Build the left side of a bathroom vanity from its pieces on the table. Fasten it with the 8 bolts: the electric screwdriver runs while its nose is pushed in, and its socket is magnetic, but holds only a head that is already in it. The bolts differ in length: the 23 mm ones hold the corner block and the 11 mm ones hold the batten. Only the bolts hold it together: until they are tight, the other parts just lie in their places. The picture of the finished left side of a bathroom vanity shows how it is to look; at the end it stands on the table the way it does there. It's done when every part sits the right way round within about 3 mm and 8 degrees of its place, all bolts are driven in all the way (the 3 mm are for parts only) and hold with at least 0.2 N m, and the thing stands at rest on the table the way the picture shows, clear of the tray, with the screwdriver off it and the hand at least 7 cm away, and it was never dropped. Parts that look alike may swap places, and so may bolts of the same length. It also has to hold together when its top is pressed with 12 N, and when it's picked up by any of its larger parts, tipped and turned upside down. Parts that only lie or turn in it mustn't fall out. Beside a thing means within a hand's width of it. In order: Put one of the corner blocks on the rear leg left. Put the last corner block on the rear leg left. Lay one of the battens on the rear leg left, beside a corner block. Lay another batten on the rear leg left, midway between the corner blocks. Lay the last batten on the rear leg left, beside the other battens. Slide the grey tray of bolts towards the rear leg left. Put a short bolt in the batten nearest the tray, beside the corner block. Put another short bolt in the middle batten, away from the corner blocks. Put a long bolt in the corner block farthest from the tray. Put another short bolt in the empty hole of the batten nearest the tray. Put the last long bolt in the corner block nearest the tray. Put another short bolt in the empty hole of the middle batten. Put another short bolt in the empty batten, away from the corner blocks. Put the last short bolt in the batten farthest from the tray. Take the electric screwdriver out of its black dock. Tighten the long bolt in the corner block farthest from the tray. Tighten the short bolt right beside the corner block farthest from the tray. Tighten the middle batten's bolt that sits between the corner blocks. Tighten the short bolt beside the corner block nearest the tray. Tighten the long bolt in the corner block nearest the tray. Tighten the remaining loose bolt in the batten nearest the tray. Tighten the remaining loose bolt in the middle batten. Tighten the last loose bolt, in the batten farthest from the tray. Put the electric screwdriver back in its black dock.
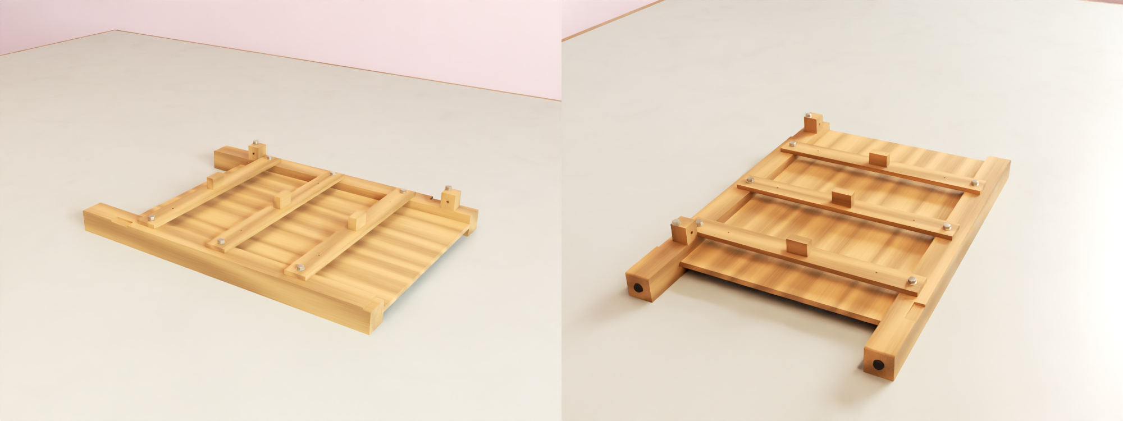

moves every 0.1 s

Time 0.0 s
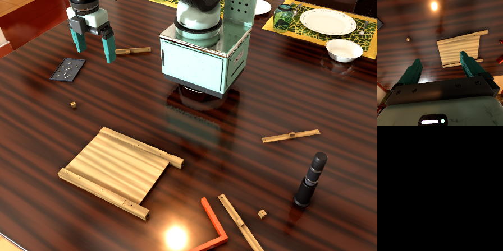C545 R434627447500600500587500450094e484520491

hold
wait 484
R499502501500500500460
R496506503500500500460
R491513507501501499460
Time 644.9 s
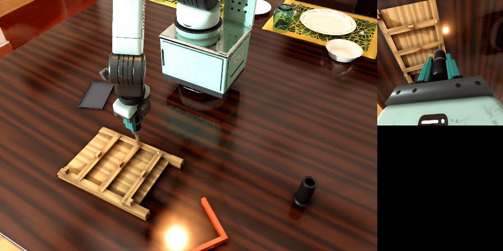C545 R460661415493596525550481585031e473544453

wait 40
R500500500
R500501501
R499502501
R499502501
R500502500
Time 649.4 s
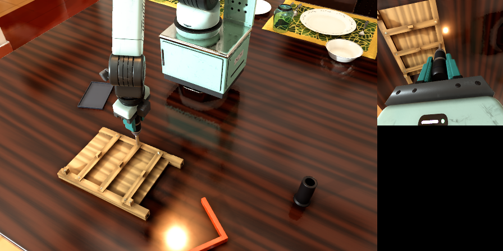C545 R460662415493596525550481585031e473544453

R500501500
R500501500
hold
R500500502499501499500
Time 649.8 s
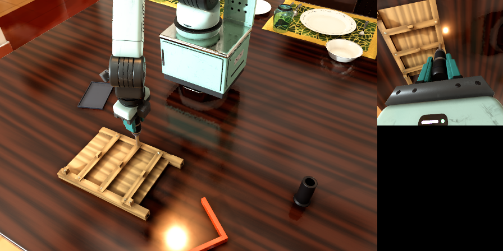C545 R460663415493596526550481585031e473545452

R498499506495501498500
R497498512491500497500
R496498516487500496500
R495498517487500496500
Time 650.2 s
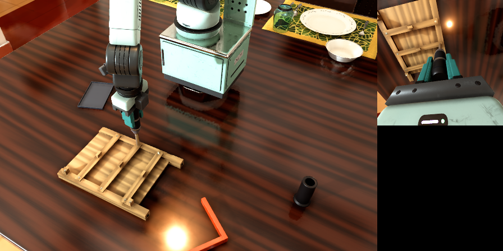C545 R459662420497599513549490586031e470539460

R496499516488500497500
R497500513491500497500
R498500507496500498500
hold
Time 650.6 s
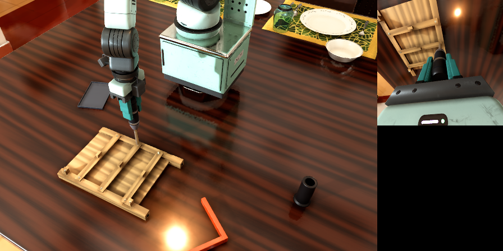C545 R458662424501600499549501587031e467535469

hold
R500501501
hold
hold
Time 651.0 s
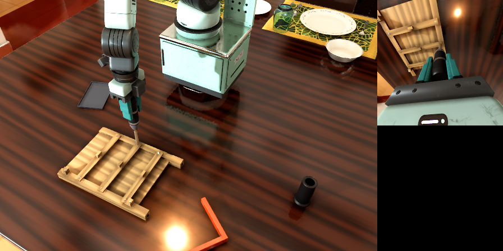C545 R458662424500600499549500587031e467535469

hold
hold
hold
hold
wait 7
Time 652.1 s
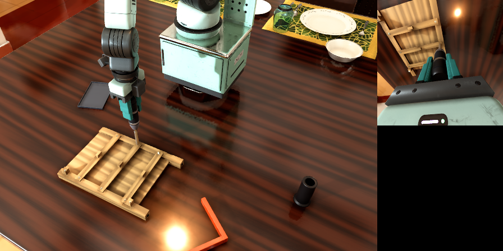C545 R458662424500600499549500587031e467535469

hold
R500502501
R500503501
R500504501
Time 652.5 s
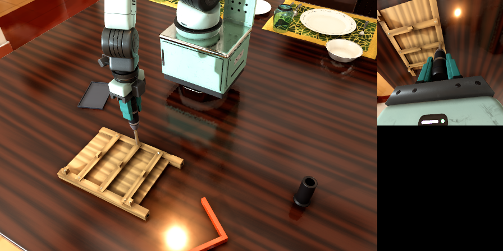C545 R457662424500600499549500587031e467535468

R501504501
R501504501
hold
R500504501500500500500
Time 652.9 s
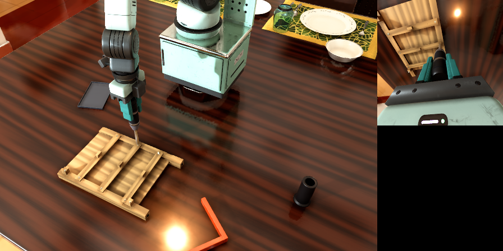C545 R458663425500600500549500587031e467536468

hold
hold
hold
hold
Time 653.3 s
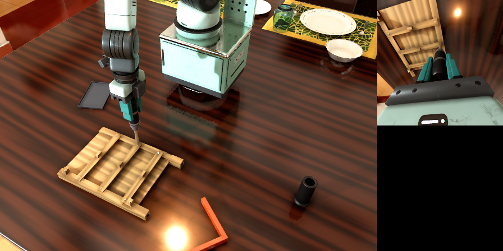C545 R458663425500600499549501587031e467536468

R500503500
hold
hold
hold
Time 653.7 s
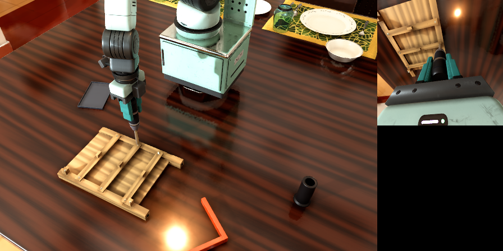C545 R458663425500600499549500587031e467536468

R500503500
hold
hold
R500503500
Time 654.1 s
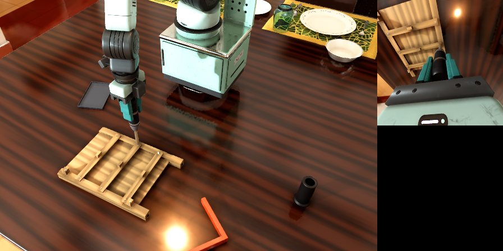C545 R458663425500600499549500587031e467536468

hold
hold
R500503500
hold
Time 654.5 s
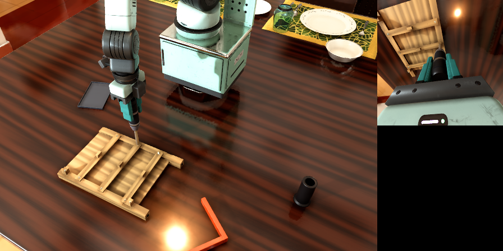C545 R458663425500600499549500587031e467536468

hold
R500503500
hold
hold
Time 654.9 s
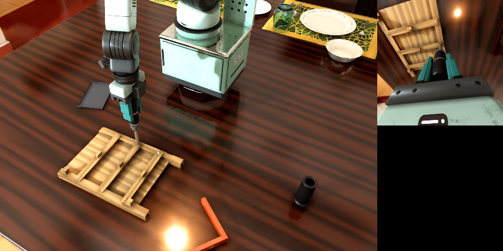C545 R458663425500600499549500587031e467536468

R500503500
hold
R500503500
hold
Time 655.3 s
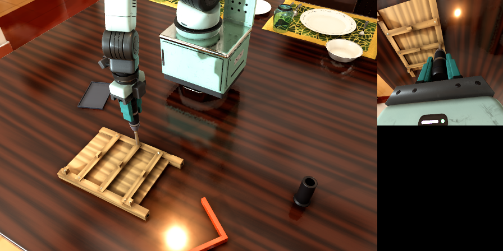C545 R458664425500600499549500587031e467536468

hold
R500503500
hold
hold
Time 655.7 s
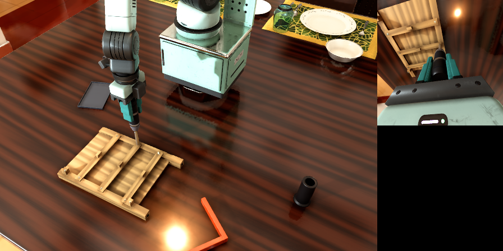C545 R458664425500600499549500587031e467536467

R500503500
hold
hold
R500503500
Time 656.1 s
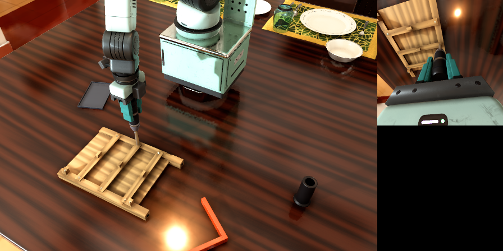C545 R458664425500600499549500587031e467536467

hold
hold
hold
hold
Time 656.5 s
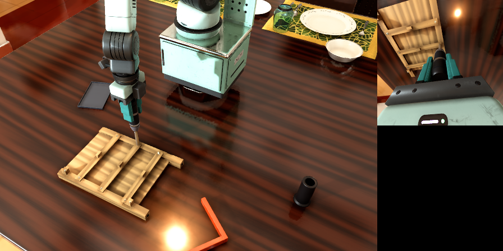C545 R458664425500600499549500587031e467536467

hold
Re493503501
hold
hold
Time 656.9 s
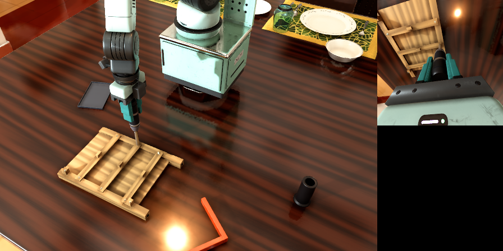C545 R458664425500600499549500587031e465536468

hold
hold
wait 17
R501502500
R502500499501500502500
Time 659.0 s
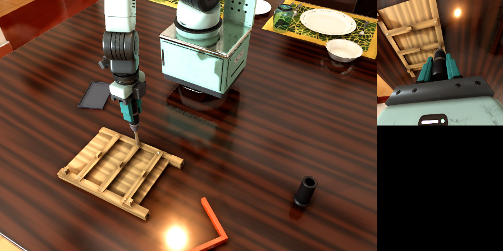C545 R458664425500600499549500587031e466536468

R505499498503500504500
R508500495505500507500
R511502494506500509500
R513502493507500511500
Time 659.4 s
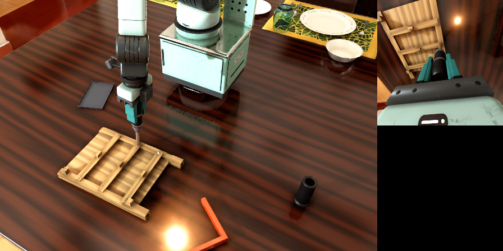C545 R461663423490599505549500587031e474536462

R514503492507501512500
R514504492507500512500
R513504492507500511500
R513505493506500510500
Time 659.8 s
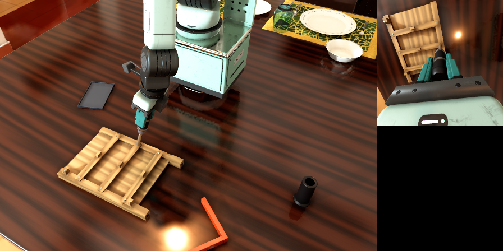C545 R467665420472595515549500587031e488539452

R511504494505500509500
R508502496504500507500
R505500497503500504500
R502498499
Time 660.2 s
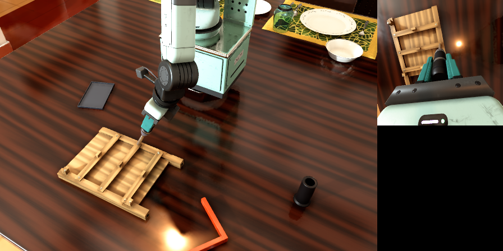C545 R470666418463590521549500587031e495542447

R501494499500500499500
R500489498499500497500
R500486497498500493500
R498488497498499489500
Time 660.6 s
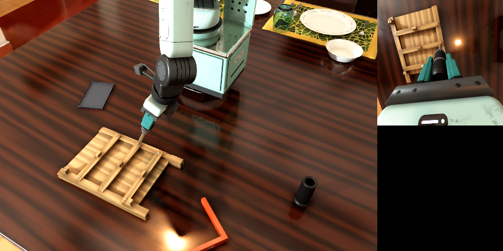C545 R470662417467592520549499587031e492540450

R496490497497498486500
R495492497496498484500
R495493496496498483500
R495495496497497483500
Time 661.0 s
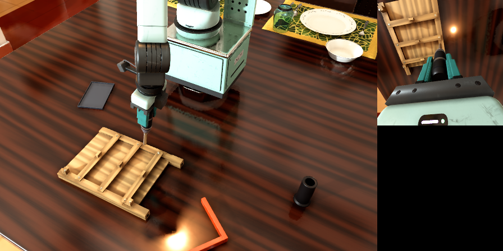C545 R468659416488598515545492589031e480537457

R495497496498497483500
R494499495498497483500
R494501495498497483500
R495501495498497485500
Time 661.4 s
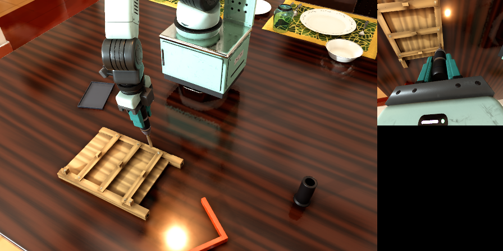C545 R466658414511599512538485591031e466541462

R496502495498497487500
R499503495498498491500
R500504496499499494500
R501504497500499497500
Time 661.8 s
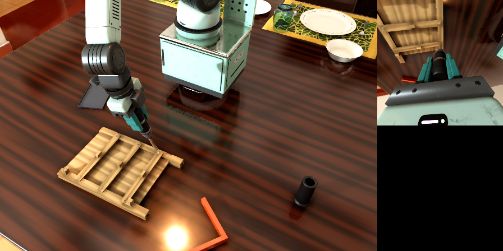C545 R465660412525596510533482593031e457546463

R501505499
R501504500
R500502500
hold
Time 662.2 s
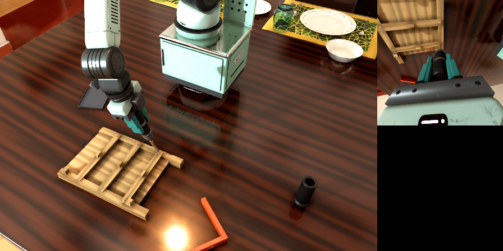C545 R466661412526596510532481593031e456547462

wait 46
R500500500
R501501500
R501502500
R501502500
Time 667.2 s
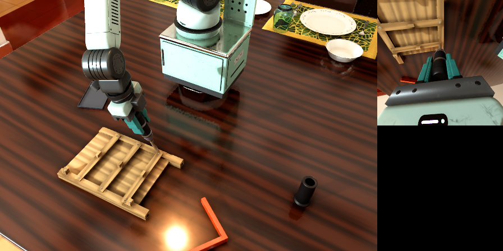C545 R466662412526596510532481593031e456547462

R500502500
R500501500
R500501500
hold
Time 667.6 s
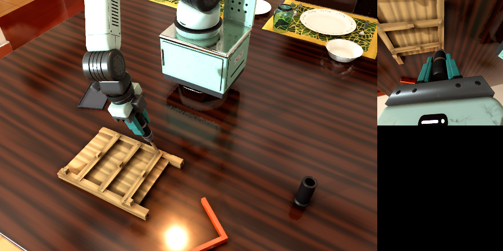C545 R466663412526596510532481593031e456548462

R502500500499500500500
R505499502498500503500
R508498503497500506500
R511498504496500509500
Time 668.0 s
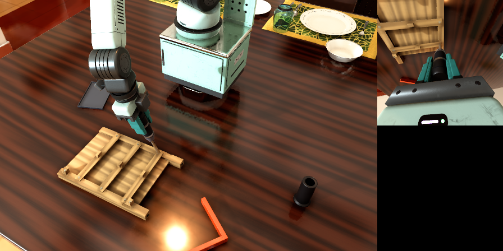C545 R468663412522597508533485593031e459545462

R513498505496500510500
R515498506495500511500
R513499506495501511500
R512500505496500509500
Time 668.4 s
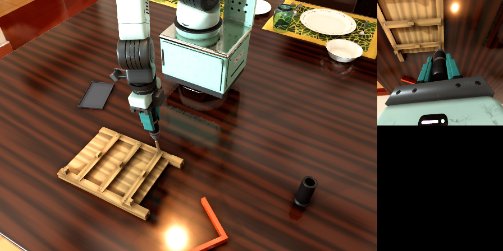C545 R473662415506600501535497594031e471537462

R508500503498500506500
hold
hold
hold
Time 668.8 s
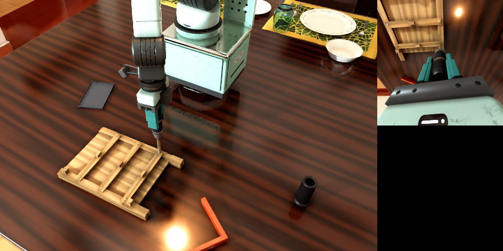C545 R475662415500600499535500594031e476536461

hold
Re495502501
hold
hold
